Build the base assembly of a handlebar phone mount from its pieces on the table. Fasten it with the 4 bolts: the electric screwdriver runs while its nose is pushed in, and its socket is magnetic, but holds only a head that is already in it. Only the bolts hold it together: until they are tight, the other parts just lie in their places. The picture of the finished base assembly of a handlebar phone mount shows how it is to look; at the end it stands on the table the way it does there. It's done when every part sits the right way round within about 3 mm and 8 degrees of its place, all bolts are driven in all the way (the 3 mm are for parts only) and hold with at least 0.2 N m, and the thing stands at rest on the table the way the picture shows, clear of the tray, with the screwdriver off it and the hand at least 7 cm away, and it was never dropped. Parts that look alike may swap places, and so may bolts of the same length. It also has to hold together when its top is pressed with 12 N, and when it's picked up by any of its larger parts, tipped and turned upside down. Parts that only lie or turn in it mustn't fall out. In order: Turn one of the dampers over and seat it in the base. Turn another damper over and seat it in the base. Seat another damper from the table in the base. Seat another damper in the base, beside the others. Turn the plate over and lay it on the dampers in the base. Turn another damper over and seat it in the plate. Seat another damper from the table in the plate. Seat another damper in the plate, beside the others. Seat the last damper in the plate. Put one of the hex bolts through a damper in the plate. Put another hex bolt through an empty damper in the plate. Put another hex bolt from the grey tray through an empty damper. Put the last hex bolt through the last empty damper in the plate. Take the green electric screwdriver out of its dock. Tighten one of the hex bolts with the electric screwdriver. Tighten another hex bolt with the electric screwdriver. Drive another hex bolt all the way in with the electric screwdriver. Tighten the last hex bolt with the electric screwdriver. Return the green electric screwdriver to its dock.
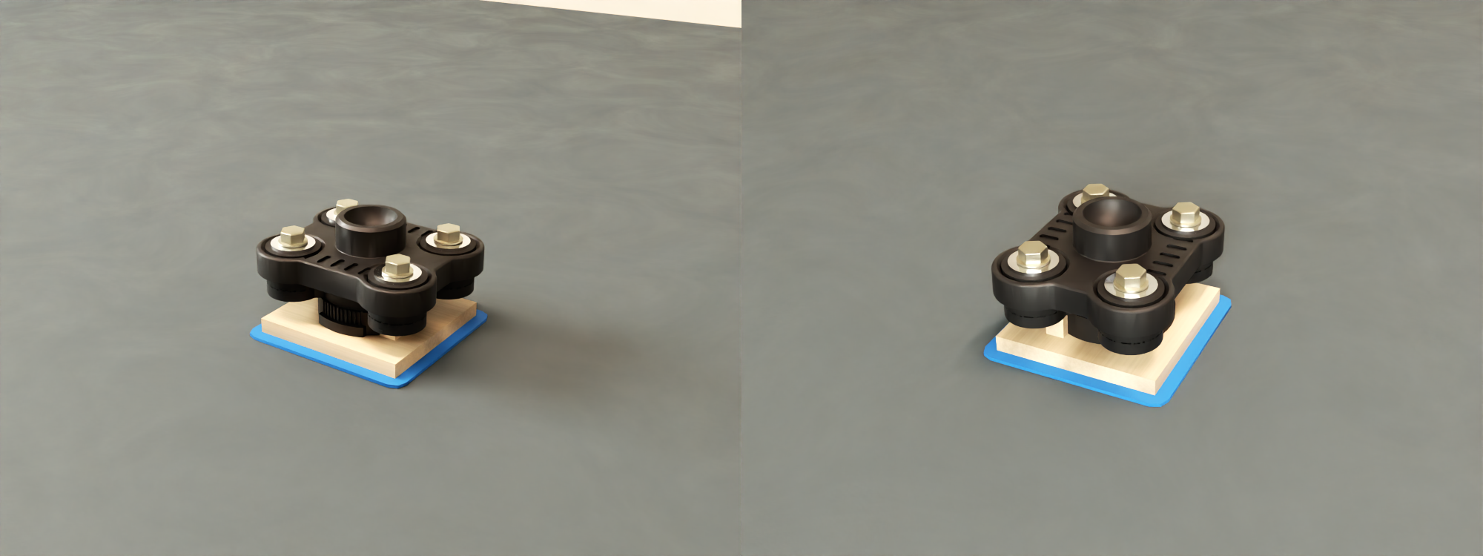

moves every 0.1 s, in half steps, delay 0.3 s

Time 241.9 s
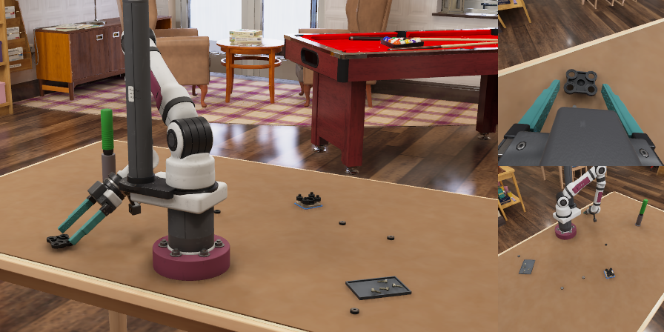C517 R392668674432562462450497586073

hold
hold
hold
hold
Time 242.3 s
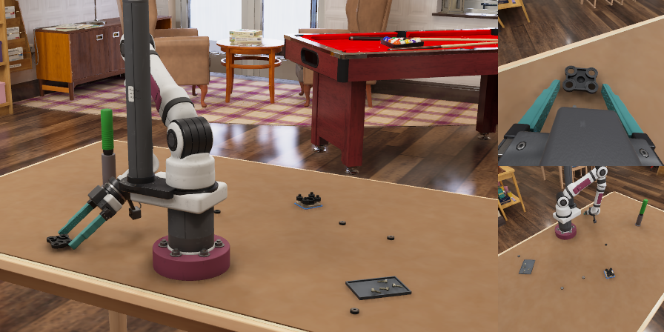C517 R392671674431562462450497587073

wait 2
R500500500500500500460
R500500500500500500460
R500500500500500500460
R500500500500500500460
R500500500500500500490
R500500500500500500490
R500500500500500500490
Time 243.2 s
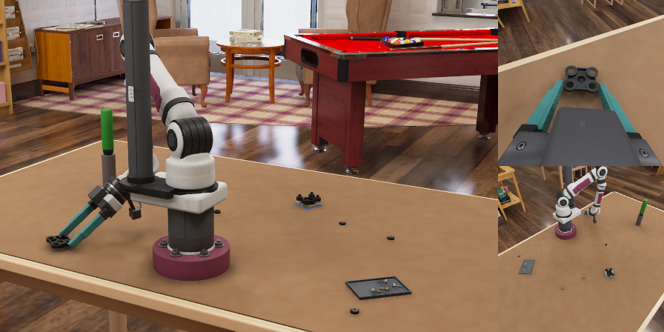C517 R392671674431562462450497587061

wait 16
R500492500
R503478503501498498500
R513464517507496498500
R527456534515492499500
R540458551521488499500
R550464565528484497500
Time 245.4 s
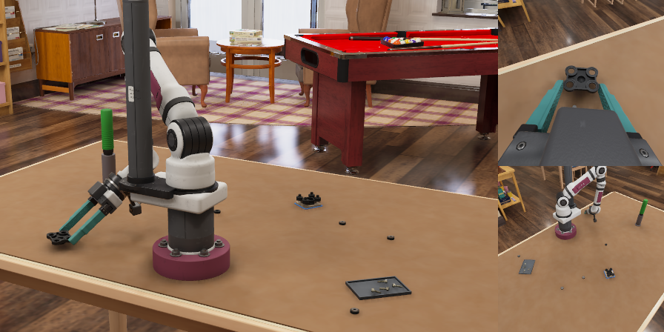C517 R393668674432563463449497586061

R556470573531482495500
R559476572533482496500
R559482570533482496500
R559486565533484494500
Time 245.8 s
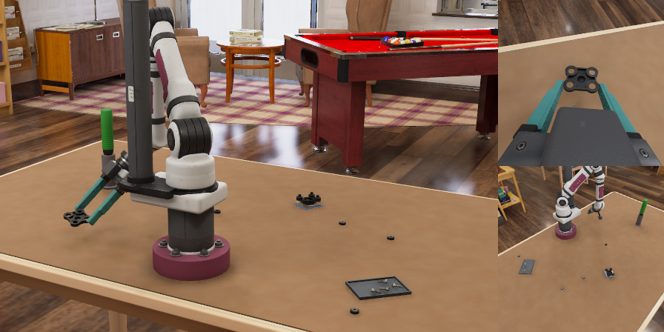C517 R404658688437571469440481578061

R557488563533484494500
R558488561533482496500
R559488559533482496500
R557490558533482494500
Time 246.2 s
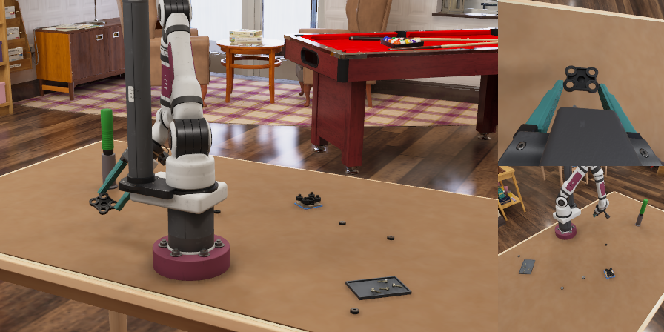C517 R415656701441578479432467565061

R557492558533482494500
R555494556533484496500
R556496554533484496500
R556496554533484494500
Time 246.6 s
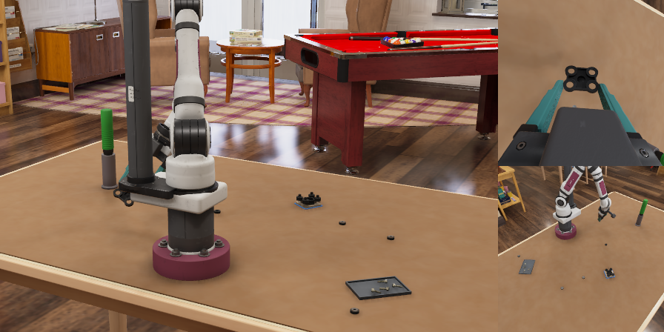C517 R428653713446583491423455546061

R556498554533484494500
R557498552533482494500
R557500550533482496500
R560500549533484496500
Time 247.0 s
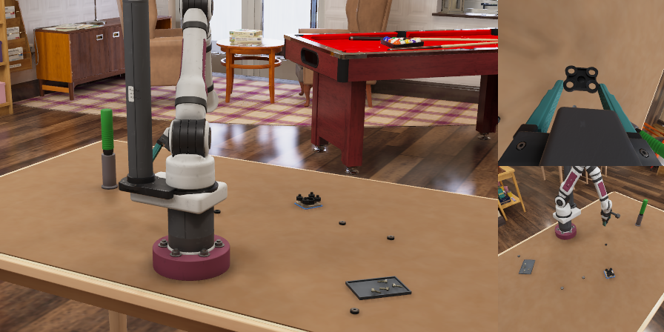C517 R440653725448585505418448525061

R558502546533484494500
R557502546533484494500
R555502543533484494500
R556504541533484496500
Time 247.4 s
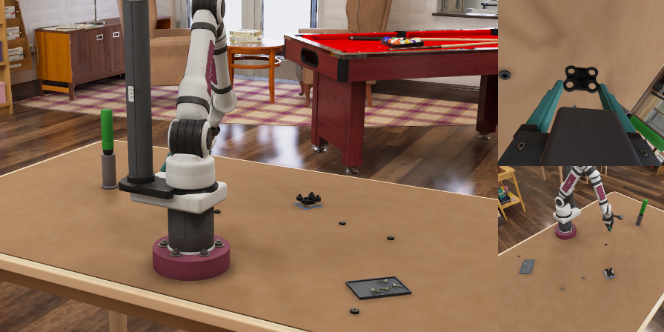C517 R453653736448584519415447501061

R556504541533482496500
R555502537533482496500
R556502535533484496500
R556502533533486494500
